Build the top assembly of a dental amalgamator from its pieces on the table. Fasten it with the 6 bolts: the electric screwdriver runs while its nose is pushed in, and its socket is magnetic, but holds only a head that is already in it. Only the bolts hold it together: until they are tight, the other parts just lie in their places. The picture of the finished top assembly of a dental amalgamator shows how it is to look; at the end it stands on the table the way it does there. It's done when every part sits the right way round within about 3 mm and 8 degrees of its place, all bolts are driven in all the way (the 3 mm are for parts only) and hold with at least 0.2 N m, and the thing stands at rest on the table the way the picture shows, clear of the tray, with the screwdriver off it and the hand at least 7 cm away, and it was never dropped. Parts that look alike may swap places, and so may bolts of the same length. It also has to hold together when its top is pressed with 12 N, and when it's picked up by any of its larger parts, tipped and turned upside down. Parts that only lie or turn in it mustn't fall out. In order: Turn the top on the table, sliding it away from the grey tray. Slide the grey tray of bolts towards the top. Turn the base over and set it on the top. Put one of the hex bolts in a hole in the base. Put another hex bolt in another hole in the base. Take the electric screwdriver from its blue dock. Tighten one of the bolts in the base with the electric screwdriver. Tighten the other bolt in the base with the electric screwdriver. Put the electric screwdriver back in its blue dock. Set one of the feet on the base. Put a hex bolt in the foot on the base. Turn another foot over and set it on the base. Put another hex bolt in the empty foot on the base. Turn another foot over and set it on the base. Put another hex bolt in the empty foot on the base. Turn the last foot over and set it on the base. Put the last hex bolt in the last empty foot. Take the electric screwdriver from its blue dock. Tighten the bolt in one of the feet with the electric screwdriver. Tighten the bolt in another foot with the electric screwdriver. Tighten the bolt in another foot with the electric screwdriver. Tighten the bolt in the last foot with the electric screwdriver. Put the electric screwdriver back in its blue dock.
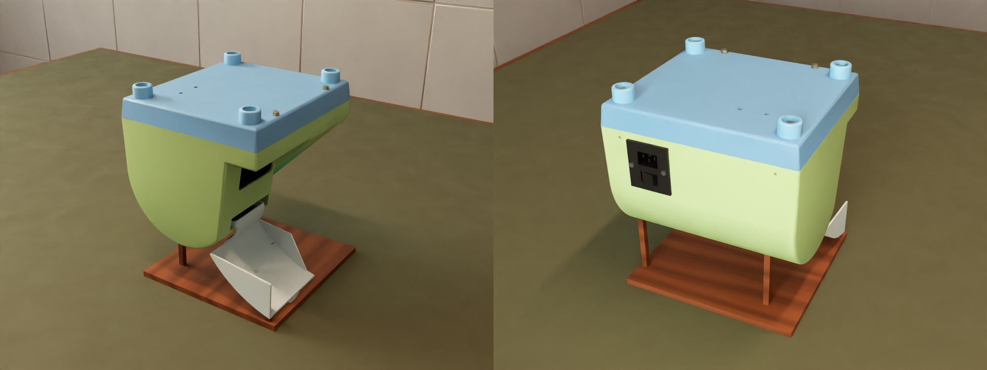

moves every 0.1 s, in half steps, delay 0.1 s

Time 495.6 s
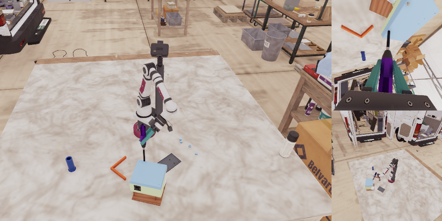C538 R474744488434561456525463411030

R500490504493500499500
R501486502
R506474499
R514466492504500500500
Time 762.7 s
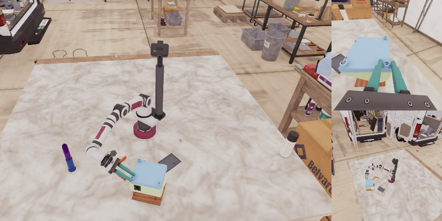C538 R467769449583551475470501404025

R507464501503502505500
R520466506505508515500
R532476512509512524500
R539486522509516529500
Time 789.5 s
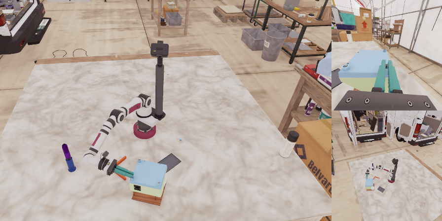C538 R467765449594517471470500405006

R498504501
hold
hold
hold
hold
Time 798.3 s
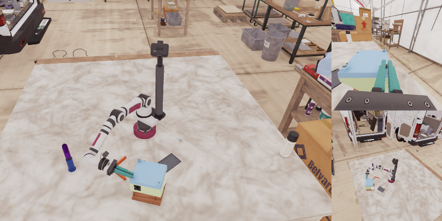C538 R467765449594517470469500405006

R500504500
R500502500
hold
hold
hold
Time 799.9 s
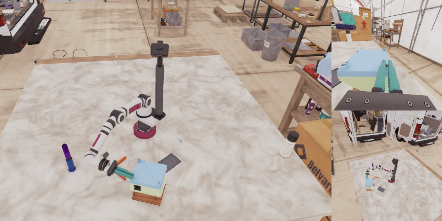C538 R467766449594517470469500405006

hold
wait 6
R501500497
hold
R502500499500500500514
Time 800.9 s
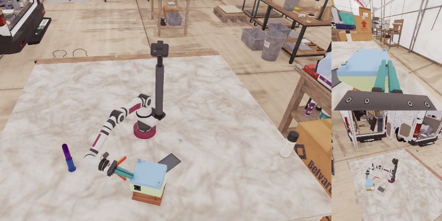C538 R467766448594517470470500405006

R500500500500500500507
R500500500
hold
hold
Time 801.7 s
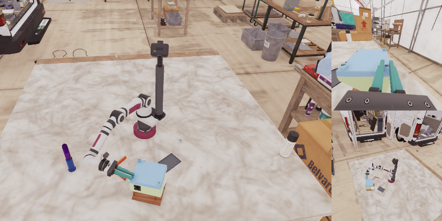C538 R467766448594517470470500405013

hold
hold
hold
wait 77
R503490501503500501500
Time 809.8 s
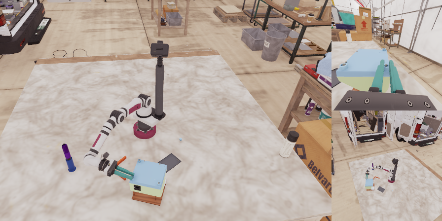C538 R467766448594517470470500405013

R504474500506500504500
R513470499512504508500
R523478498521508512500
R530488499527510516500
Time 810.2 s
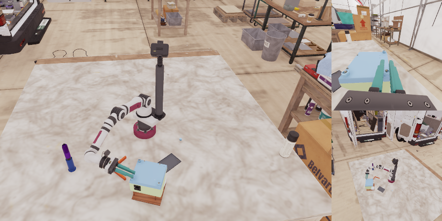C538 R469762448593523470467506406013

R532494503528510518500
R532498507531514519500
R531498510531516519500
R530498513528516518500
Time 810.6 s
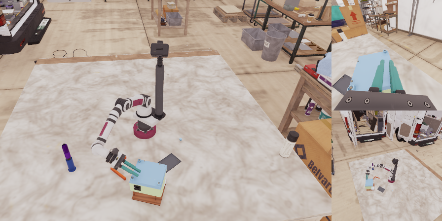C538 R476761449585541468457521412013

R530498517528516518500
R529498520528518518500
R527500521527520516500
R529500524527522516500
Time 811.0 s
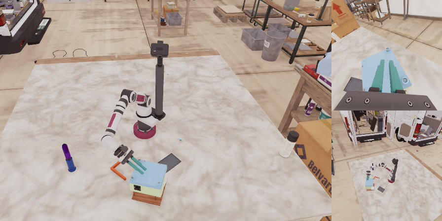C538 R483760453574558468443532425013

R530498528526522514504
R530496532526522514500
R533496533526522514503
R539498537530520513500
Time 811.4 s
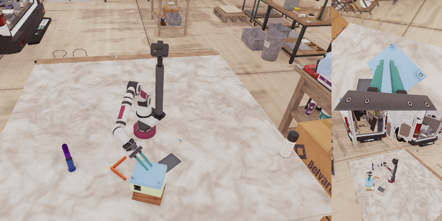C538 R489760459562572469427538443017

R544498539531518510500
R545500541533516509500
R547504540535514508503
R544508539535512508500
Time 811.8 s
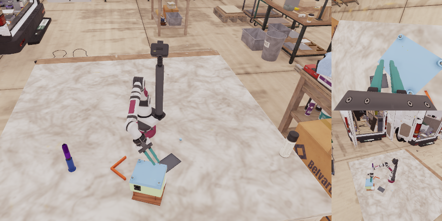C538 R499760467552583479417542462016

R540510539535512510505
R538512540535512510500
R537514542535512510500
R535518548535512510500
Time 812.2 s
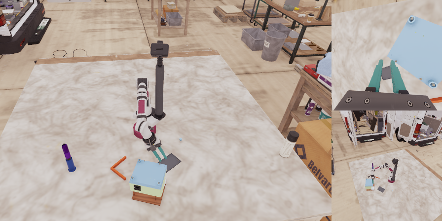C538 R507762476544590497411543482021

R533522553533512509505
R535530563532514507500
R540536574533516505500
R541540585531516501500
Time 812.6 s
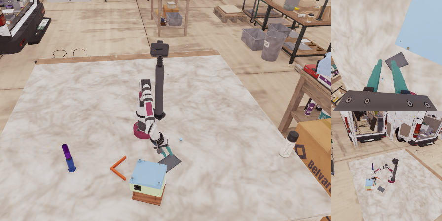C538 R515768488538591515408539502026

R536544589528516498504
R533546591524518495500
R529546592520518495503
R526548596520518495500
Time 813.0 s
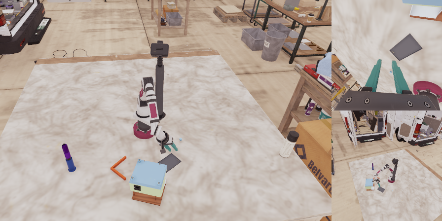C538 R523778508542587527410537521033

R522548596521518497500
R519550595523518498500
R519550595524518500503
R521550594528514503500
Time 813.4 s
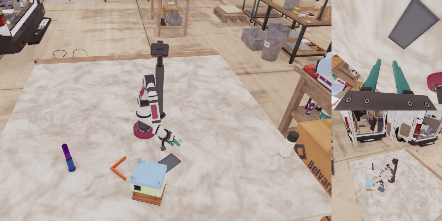C538 R528789528548581534414534539036

R523548593530510504500
R526548594533510505500
R526546594535508504500
R526540591533508505500
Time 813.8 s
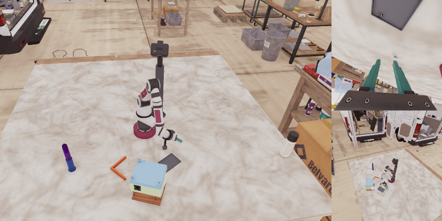C538 R533799549548573548417520552036

R526534585529510506500
R522530571525510506500
R516524559518510505500
R511516543511508506500
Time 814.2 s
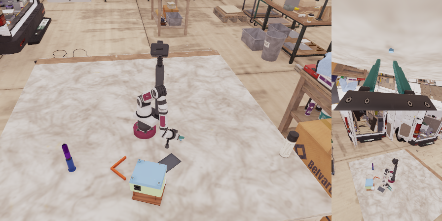C538 R538806566549565559421505561036

R507510530506506504500
R503506516503504503500
hold
hold
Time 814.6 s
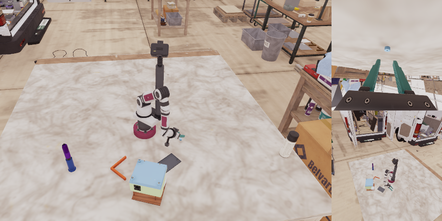C538 R539808572549563560423499564036

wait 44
R500500500500500500503
R499512498
R500528496500500500496
R498536496
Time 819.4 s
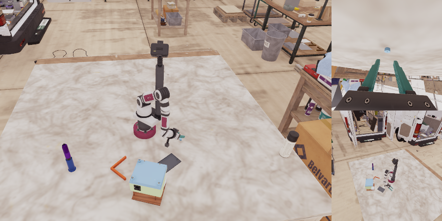C538 R539810571549563560423500564039

R499538498500502500493
R499530498
R499520498
R499512498
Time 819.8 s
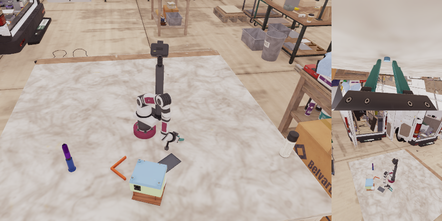C538 R539817571550563560423499564032

hold
hold
hold
R502500499500500500478
hold
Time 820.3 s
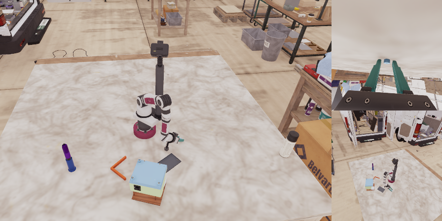C538 R539818571550563560423499564032

hold
hold
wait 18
R498498501
R494486496497496497500
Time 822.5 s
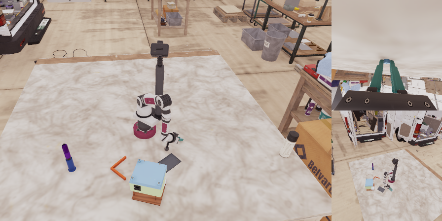C538 R539818571550563560423499564018

R490476492491492495500
R483476486485486491500
R475482479481480487500
R468490473478476486500
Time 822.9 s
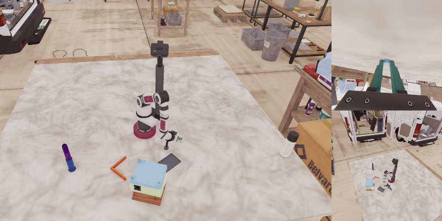C538 R536814568549566558419509558018

R465494472476476487500
R463496473474476488500
R461498472474476488500
R457500469474474488500
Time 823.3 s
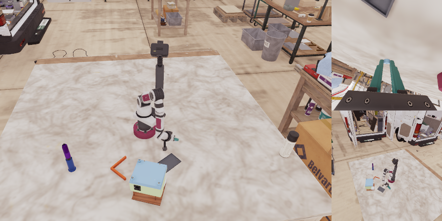C538 R529812562546571554412527540018

R456504465473474488500
R456504463473474490500
R454504462473474490500
R452504458473474490500
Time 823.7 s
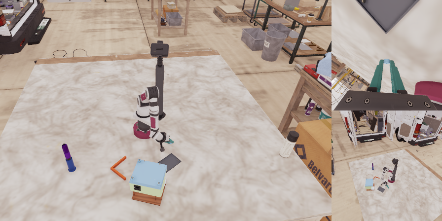C538 R519813555544576548410541517018

R450504459473474490500
R452504458473474490500
R452504458473474490500
R451504456473474490500
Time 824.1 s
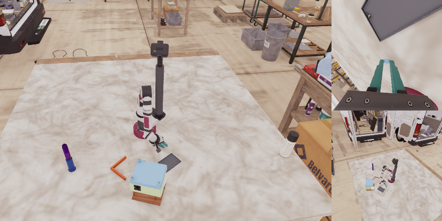C538 R509813546542581540414550491018

R452504458473474490500
R455504459473474490500
R455502459474474492500
R453502460474474492500
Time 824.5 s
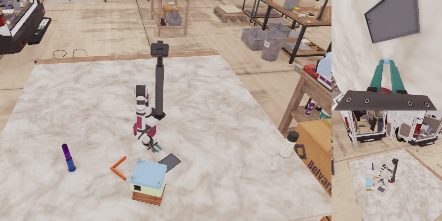C538 R499814537543585532422552466018

R453502460474474492500
R452502458472474493500
R450502459472474493500
R448502458473474495500
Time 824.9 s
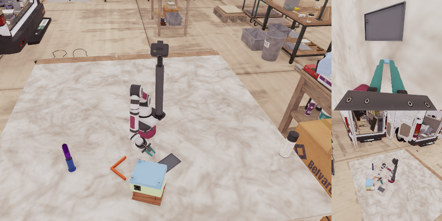C538 R489814528543587523434548442018

R447502456473474495500
R448502458473474495500
R449502462473474495500
R452502463473474495500
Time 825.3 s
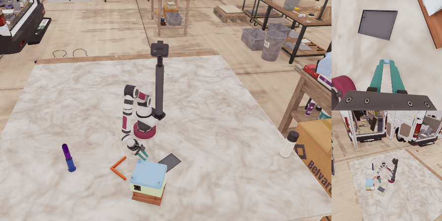C538 R477814519544589514450538422018

R455500464472474493500
R457500465474474492500
R461502467475474494500
R464502470473474495500
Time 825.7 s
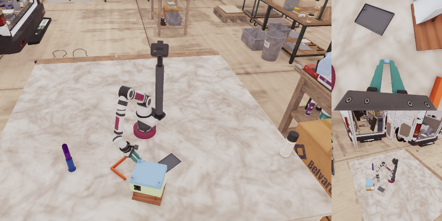C538 R468814512548588506469523408018

R466504474475476494500
R470506478478480495500
R476508480480482496500
R480512485484486499500
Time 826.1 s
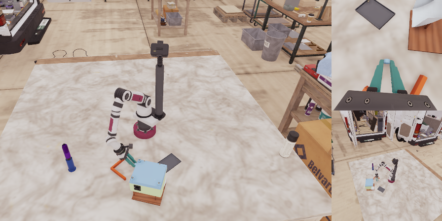C538 R461815506551586499486507401018

R487516491488492499500
R493514494494496501500
R497512497498498501500
hold
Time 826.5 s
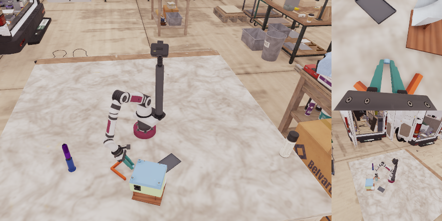C538 R458818504552585496492500400018

R500502500500500500515
R500502500500500500511
hold
hold
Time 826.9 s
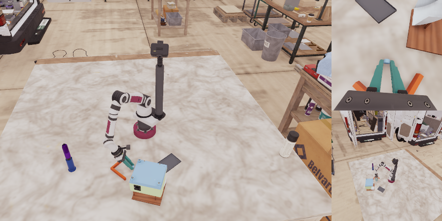C538 R458819504553585496492500400026

hold
R500498500501500506500
R498496501502500514500
R498494501502500523500
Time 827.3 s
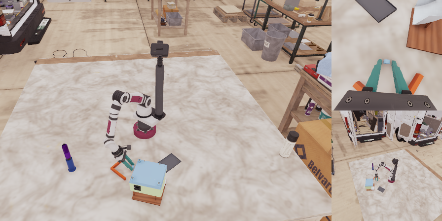C538 R458819504550587497492501400029

R500494500503500530500
R501496502503500531500
R500496500503500531500
R502496499503500531500
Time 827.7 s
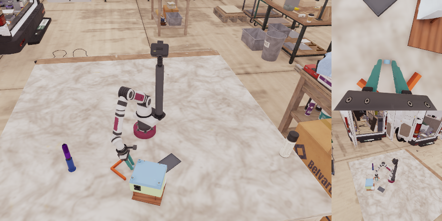C538 R458818505530595499492501400029

R502496499503500530500
R502498499502500528500
R500498500503500525500
R500498500502500523500
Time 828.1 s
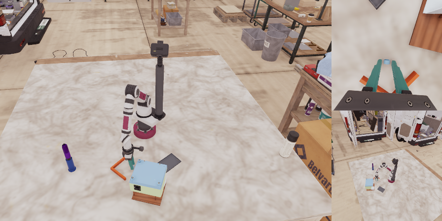C538 R458817504508600500492501400029

R500498500501500522500
R502498499501502522500
R502498499503502521500
R500500500502500523500
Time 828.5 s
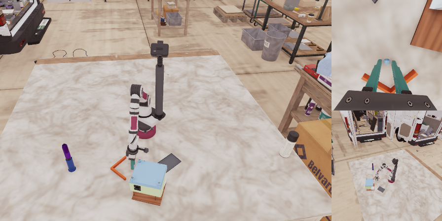C538 R458817504492600502492501400029

R498500501504500527500
R500500500503500530500
R500500500501500530500
R500502500503500530500
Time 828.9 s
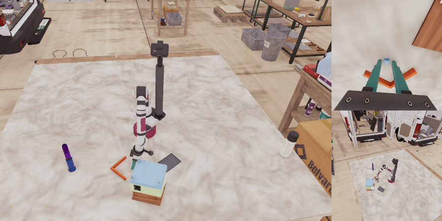C538 R458817504471596503492501400029

R500500500504500527500
R500500500501500522500
R500500500500500515500
R502500499501500513500
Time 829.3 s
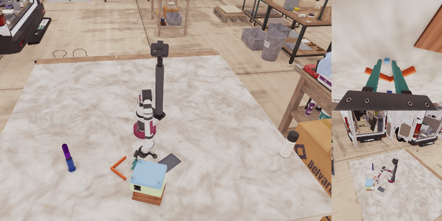C538 R458817504454589505492501400029

R502500499501500511500
hold
hold
hold
